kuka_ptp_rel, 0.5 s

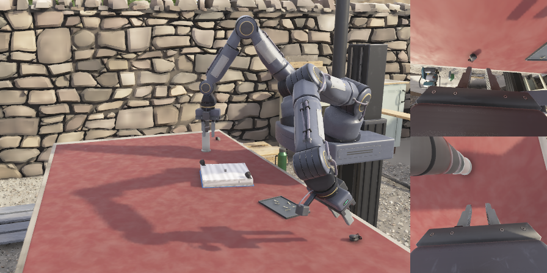R joints -13 41 -43 107 13 34 90, 429 -329 111, 0 0 -100, -86 51 0, 32. L joints 25 68 -53 54 14 89 134, 335 564 76, -59 -20 -78, 20 -98 10, 32. Torso joints 546. Base. Camera 956 1373 531, -28 -93 -24, -96 29 -2

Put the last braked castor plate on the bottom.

L: PTP_REL {A1 3.42, A2 5.02, A3 -0.20, A4 -4.03, A5 1.96, A6 -0.52, A7 7.17}
